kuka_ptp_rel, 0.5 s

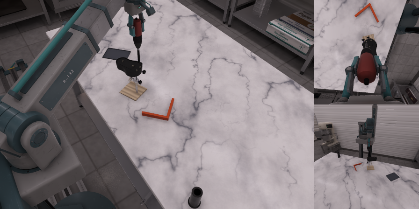R joints -25 107 78 78 -1 -108 -75, 582 249 378, 0 -1 -100, -99 -17 0, 37. Torso joints 691. Base. Camera 136 -548 972, 37 54 -76, 82 -57 0

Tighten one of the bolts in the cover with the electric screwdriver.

PTP_REL {A1 0.14, A2 -0.52, A3 -0.8, A4 -0.8, A5 0.01, A6 0.51, A7 -0.13}
GRIP(0.1)
